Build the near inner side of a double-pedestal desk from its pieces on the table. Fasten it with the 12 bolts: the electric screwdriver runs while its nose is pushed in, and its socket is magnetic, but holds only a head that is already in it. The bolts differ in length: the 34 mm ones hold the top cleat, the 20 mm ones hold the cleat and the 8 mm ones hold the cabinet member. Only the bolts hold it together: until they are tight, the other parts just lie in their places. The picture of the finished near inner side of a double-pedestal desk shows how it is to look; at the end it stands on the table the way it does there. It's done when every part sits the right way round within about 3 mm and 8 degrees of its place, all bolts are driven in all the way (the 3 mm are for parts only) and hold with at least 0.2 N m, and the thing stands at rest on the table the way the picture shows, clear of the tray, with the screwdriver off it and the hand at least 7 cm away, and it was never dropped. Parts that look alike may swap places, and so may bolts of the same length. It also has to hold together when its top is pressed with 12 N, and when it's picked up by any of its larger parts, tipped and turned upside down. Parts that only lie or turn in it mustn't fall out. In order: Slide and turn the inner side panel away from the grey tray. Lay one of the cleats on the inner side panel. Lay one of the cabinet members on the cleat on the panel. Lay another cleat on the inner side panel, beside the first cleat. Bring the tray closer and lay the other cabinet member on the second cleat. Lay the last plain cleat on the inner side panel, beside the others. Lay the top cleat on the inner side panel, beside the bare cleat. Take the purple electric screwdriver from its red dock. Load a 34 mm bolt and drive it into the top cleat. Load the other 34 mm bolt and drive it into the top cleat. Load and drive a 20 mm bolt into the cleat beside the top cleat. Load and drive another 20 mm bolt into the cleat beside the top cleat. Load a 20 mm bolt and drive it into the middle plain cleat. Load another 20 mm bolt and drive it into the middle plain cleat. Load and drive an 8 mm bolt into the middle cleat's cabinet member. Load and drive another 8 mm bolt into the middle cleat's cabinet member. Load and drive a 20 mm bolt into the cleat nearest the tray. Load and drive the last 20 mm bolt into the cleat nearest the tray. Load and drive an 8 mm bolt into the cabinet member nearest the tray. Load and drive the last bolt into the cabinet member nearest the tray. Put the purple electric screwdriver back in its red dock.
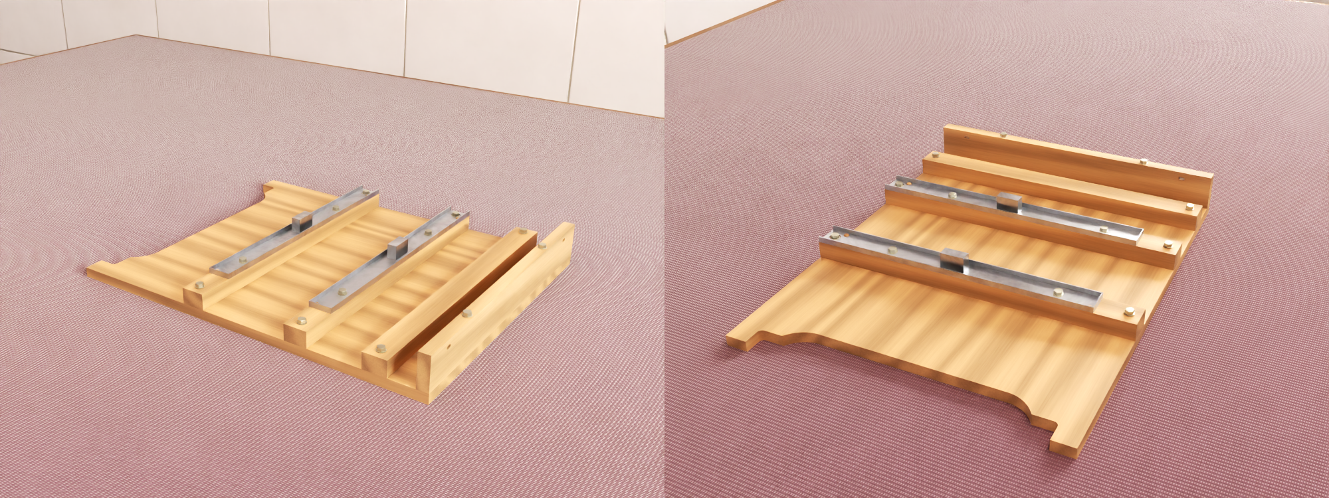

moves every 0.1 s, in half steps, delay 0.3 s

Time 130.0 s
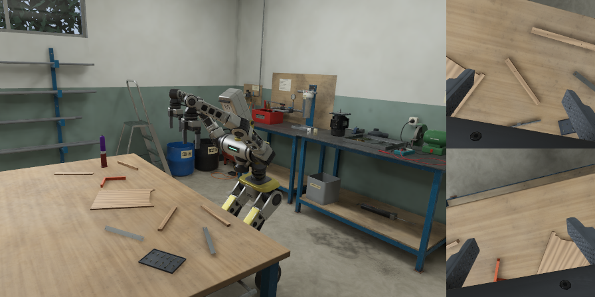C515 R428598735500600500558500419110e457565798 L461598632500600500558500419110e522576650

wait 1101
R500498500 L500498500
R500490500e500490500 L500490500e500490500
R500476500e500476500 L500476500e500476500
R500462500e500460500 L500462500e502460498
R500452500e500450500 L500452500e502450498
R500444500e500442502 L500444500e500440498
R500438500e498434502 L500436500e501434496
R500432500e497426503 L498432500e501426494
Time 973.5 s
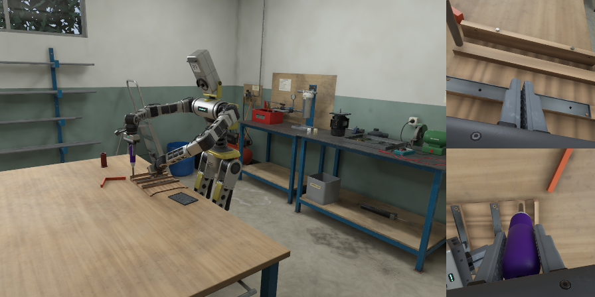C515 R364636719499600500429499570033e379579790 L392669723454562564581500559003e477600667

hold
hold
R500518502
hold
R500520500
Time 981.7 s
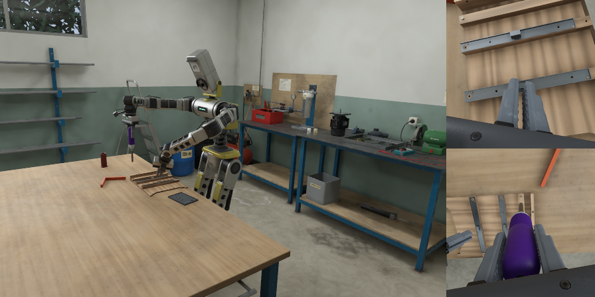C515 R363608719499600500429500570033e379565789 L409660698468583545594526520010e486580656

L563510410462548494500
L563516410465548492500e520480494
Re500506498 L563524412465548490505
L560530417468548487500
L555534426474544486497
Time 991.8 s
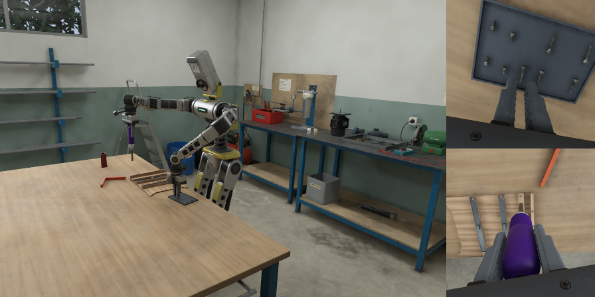C515 R363607719499600500429499570033e379566789 L440675654500600500574501433012e497576652

L505512505500498500500
L503510505500498500500
L502510502
L502508500
L502506500
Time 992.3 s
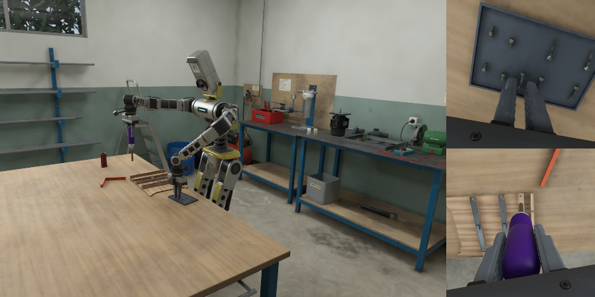C515 R363607719499600500429499570033e379566789 L441677655500600501575501434012e497577652

hold
L500502500
L500500500500500500488
hold
hold
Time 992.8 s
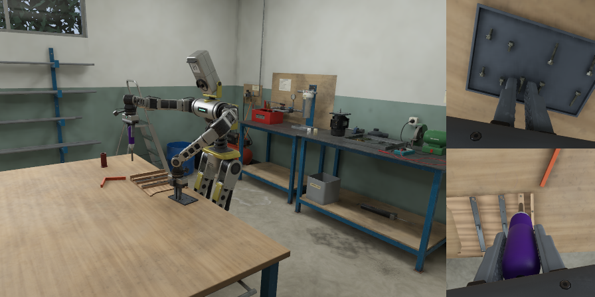C515 R363607719499600500429499570033e379566789 L441679656500600500576500434012e497578652

hold
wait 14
R504498499 L500496500
R509498496 L500488500
R520500492 L500478502502498502500
R529500490 L497468505503494503500
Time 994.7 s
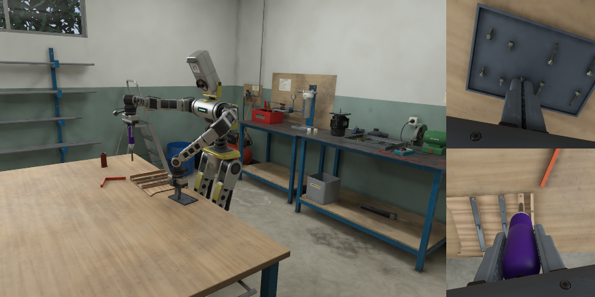C515 R363607719499600500429499570033e379566789 L441679656500600501576500434001e497578652

R540500484 L491460512510486508500
R551502481 L487454520520478513500
R558502478 L483454529529468519500
R560502479 L477458540538458523500
R560504479 L473464549546454523500
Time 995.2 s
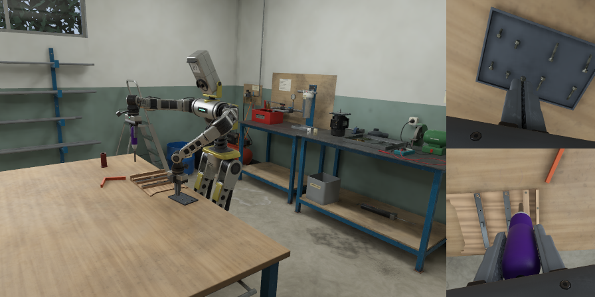C515 R371608716499600500429499570033e380566787 L440671658495600506580507440001e503574651

R561504477 L469468555550452522500
R563502475 L469472557555452521500e534520504
R563502477 L469476557560454517500
R563502477 L469478557562456514500
R563502477 L468482559565460511500
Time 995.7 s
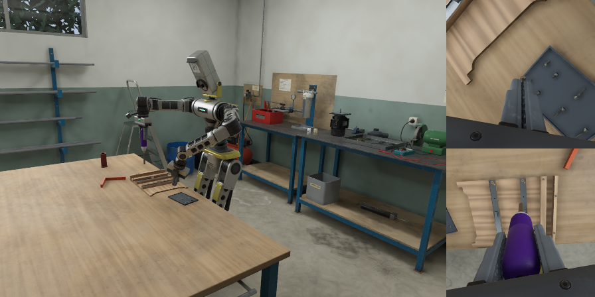C515 R387609710499600500429499570033e382567781 L433661670469588536591539485001e514578651

R563500477 L469482557568464509500
R562500479 L469486555570470508500
R562502479 L472490553573474504500
R558502478 L474496552571478502500
R551502481 L478500544563484502500e484564525
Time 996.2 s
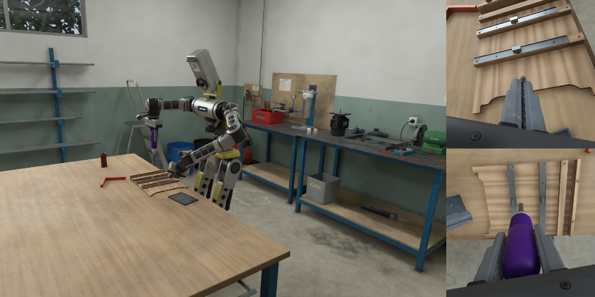C515 R402610705499600500429499570033e386567774 L425656683444558560583541538001e518587653

R542502485 L480502534553488502500
R533500489 L485502523541492501500
R522498493 L490504516527496500500
R511498496 L496502509514498501500
R504500499 L499500504
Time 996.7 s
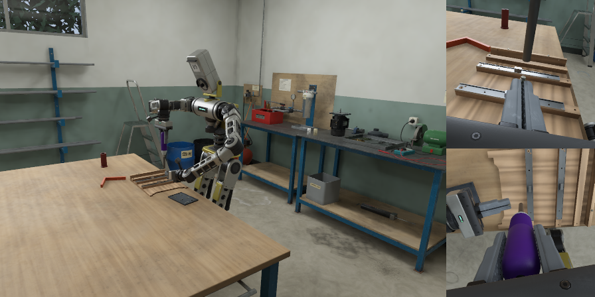C515 R417611699499600500429499570033e393567766 L418655696431513571572506569001e514606660

hold
hold
hold
hold
hold
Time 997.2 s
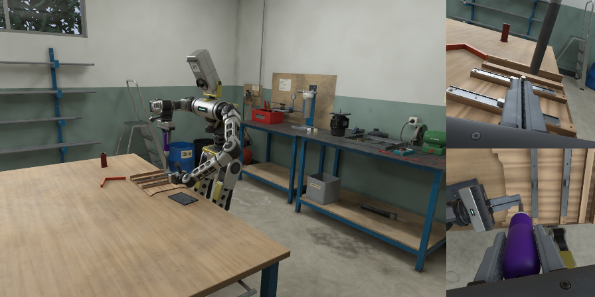C515 R419611698499600500429499570033e393567765 L418656697430506571571500570001e514609662

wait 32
R497500497
R495502493
R496504491
R495504493
R495502495
R497502497
R500502500
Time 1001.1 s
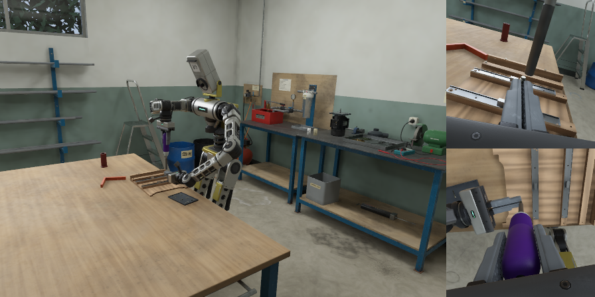C515 R419612697499600500429499570033e394568764 L418656697430506571571500570001e514608662

R502502500
R500502500
R500504500
R500506500
R500506500
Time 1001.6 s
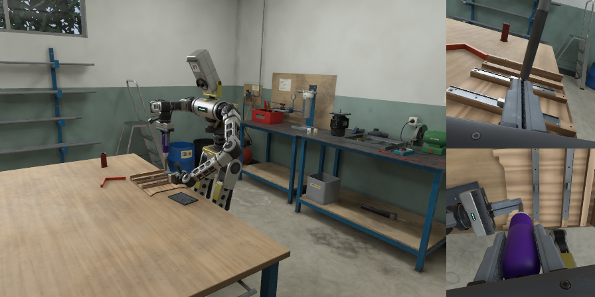C515 R418613697499600500429499570033e394568764 L418656697430506571571500570001e514608662

R498506500
R500508500
R500508500
R502508500
R502508500
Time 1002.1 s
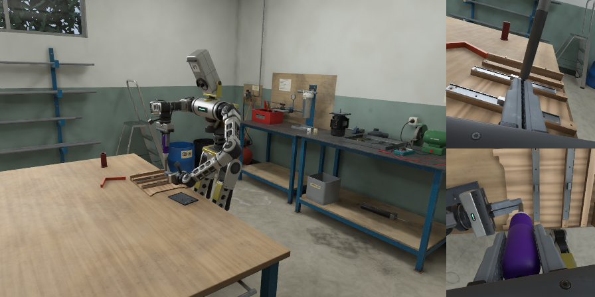C515 R418614696499600500429500570033e394569764 L418656697430507571571500570001e514608662

R502510500
hold
hold
R500502500
R500500500
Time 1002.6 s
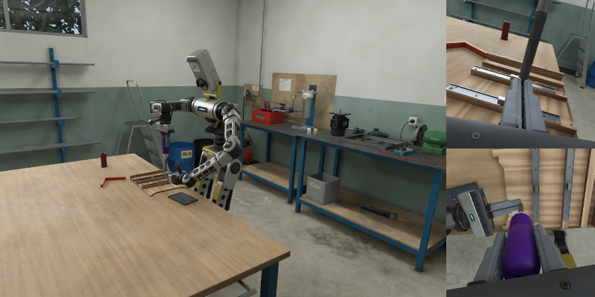C515 R418615696499600500429499570033e394569764 L418656697430507571571500570001e514608662

R500496500
R500492500
L500498500502500500500
R502496500
hold
